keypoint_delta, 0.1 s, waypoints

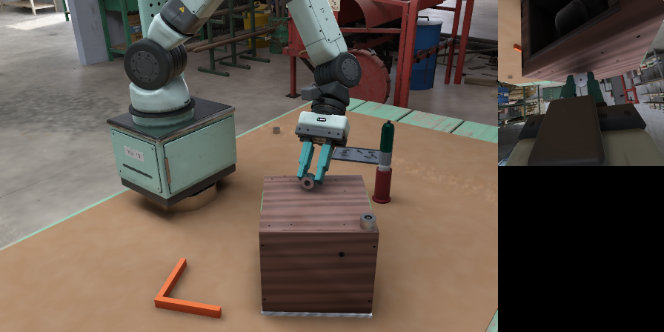R 102 421 793, -31 71 -63, 90 0 -44, 25. Camera 634, -2 45 89, 100 4 0

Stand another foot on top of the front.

R500502500522500489478500511
